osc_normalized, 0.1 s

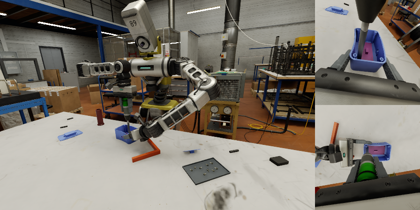R 375 32 184, 0 0 -100, 1 -100 0, 35. L 356 37 41, -31 -85 -43, -94 34 0, 81. Base. Camera 934 491 406, -86 -44 -28, -44 90 -5

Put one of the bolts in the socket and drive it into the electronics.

[0.000, 0.000, -0.011, 0.000, 0.000, 0.000, 0.55, 0.000, 0.000, 0.000, 0.000, 0.000, 0.000, -0.29, 0.000, 0.000, 0.000]
